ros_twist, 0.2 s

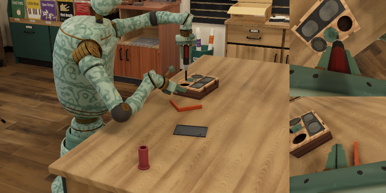R 533 -21 96, 72 52 -46, 59 -80 3, 2. L 541 224 204, 1 1 -100, -98 -18 -1, 31. Base. Camera 593 -1972 855, -12 92 -38, 99 12 -3

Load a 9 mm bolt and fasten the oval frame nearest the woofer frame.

right_twist: {linear: {x: -0.010, y: 0.145, z: 0.027}, angular: {x: 0.47, y: -0.51, z: -0.07}}
right_gripper: {position: 0.000}
left_twist: {linear: {x: 0.000, y: 0.000, z: 0.000}, angular: {x: 0.00, y: 0.00, z: 0.00}}
left_gripper: {position: 0.018}
cmd_vel: {linear: {x: 0.000, y: 0.000}, angular: {z: 0.00}}
